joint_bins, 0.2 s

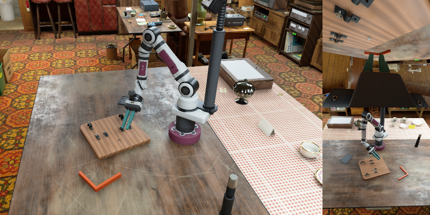R joints 86 38 136 61 65 -6, 213 -228 92, 80 16 -58, -14 99 7, 13. Camera 1142 506 932, -74 -42 -52, -51 86 3

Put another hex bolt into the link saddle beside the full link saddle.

137 154 126 152 139 86 42
